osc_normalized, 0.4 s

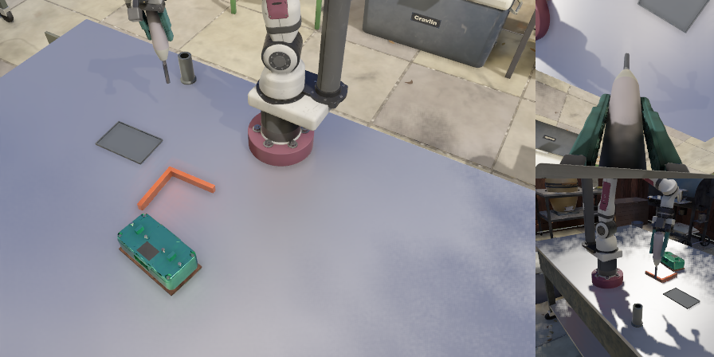R 56 -301 257, -25 -8 -96, 40 -92 -2, 38. Camera 783 442 936, -54 -34 -77, -52 86 -1

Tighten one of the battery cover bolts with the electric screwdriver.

[0.537, 0.249, -0.024, -0.001, -0.044, 0.460, 0.31]
